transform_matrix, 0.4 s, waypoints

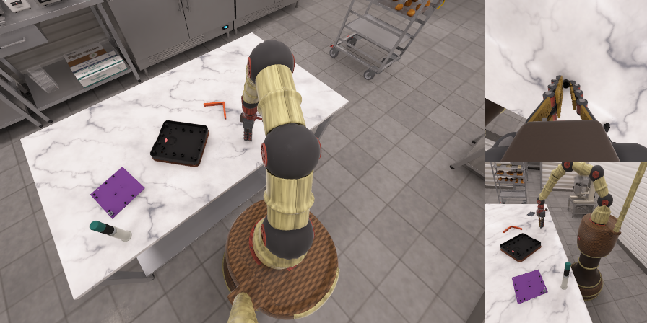R 539 -302 33, 0 1 -100, 61 -79 -1, 15. Base. Camera 30 146 977, 38 -30 -88, -62 -78 0
matrix: 0.791 0.612 0.000 0.539 0.612 -0.791 0.009 -0.302 0.005 -0.007 -1.000 0.033; gripper: 0.015
base: 0.000 0.000 0.000

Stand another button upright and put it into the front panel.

matrix: 0.788 0.616 0.000 0.541 0.616 -0.788 0.009 -0.300 0.006 -0.007 -1.000 0.053; gripper: 0.008
